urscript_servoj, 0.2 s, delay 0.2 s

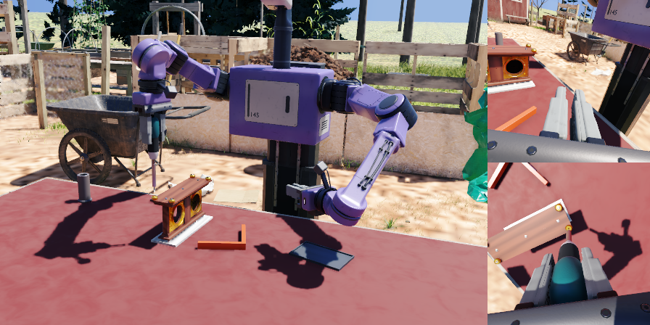R joints 116 9 60 47 90 111 -85, 636 -118 302, 0 0 -100, 98 -18 0, 35. L joints 94 46 47 69 48 -123 95, 456 217 161, -51 -85 -10, -86 51 0, 11. Torso joints 720. Base. Camera 1642 650 593, -86 -43 -27, -45 89 2
servoj([2.0252, 0.1653, 1.0469, 0.8199, 1.5670, 1.9315, -1.4766]) # right
rq_move(161) # right
servoj([1.6367, 0.8100, 0.8258, 1.2050, 0.8422, -2.1482, 1.6592]) # left
rq_move(226) # left
set_torso([0.720])
set_base([0.000, 0.000, 0.0000])

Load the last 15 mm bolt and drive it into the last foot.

servoj([2.0122, 0.1732, 1.0522, 0.8350, 1.5669, 1.9076, -1.4578]) # right
rq_move(188) # right
servoj([1.6378, 0.8112, 0.8251, 1.2069, 0.8406, -2.1468, 1.6584]) # left
set_base([0.000, 0.000, 0.0001])
